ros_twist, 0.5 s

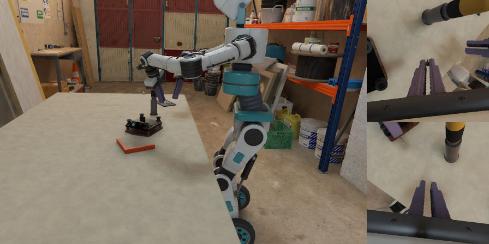R 409 -3 109, 18 44 -88, 58 -77 -27, 13. L 454 147 125, -17 -44 -88, -26 -84 47, 8. Base. Camera 131 1553 491, 13 -94 -32, -99 -15 4

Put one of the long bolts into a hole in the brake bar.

right_twist: {linear: {x: 0.068, y: -0.122, z: -0.022}, angular: {x: -0.15, y: 0.67, z: -1.12}}
right_gripper: {position: 0.013}
left_twist: {linear: {x: 0.114, y: 0.119, z: 0.021}, angular: {x: 0.65, y: -0.43, z: 0.45}}
left_gripper: {position: 0.000}
cmd_vel: {linear: {x: 0.000, y: 0.000}, angular: {z: 0.000}}
